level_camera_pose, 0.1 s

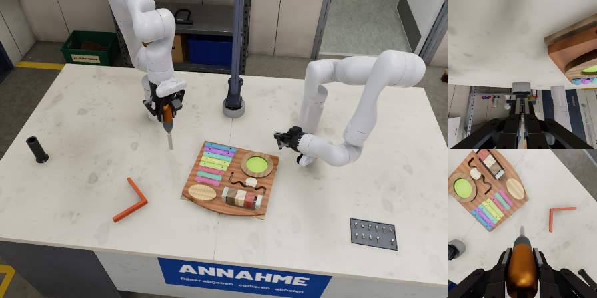R -183 781 833, -2 100 2, -83 -1 -56, 34. L 218 1015 954, -53 47 70, -80 -2 -60, 4. Camera 1103, 0 75 66, 100 0 0
R454695458498600502417499444034 L554754488447547570420498440004

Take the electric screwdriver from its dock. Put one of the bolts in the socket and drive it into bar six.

R467695461498600501418499443000 L549753495443543571422500437000
